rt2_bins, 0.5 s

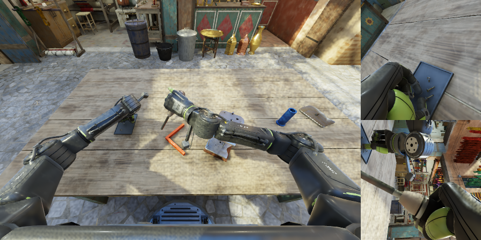R 518 25 206, 87 -1 -49, 21 91 36, 0, tips 15 43 122, 21 49 125, 4 45 121, -12 47 122, -27 89 109. L 559 289 17, 0 1 -100, -52 -85 0, 0, tips 18 -36 106, 18 -57 107, 6 -43 70, -10 -40 63, -21 -39 57. Base. Head 0 50. Camera 101 1 580, 64 0 -77, 0 -100 0

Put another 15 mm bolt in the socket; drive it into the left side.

0 97 121 116 189 99 130 255 128 128 128 128 128 128 128 128 128 128 128 128 128 128 128 129 128 116 128 126 128 253 128 128 129 128 126 129 128 128 132 128 129 131 128 128 131 128 128 128 128 128
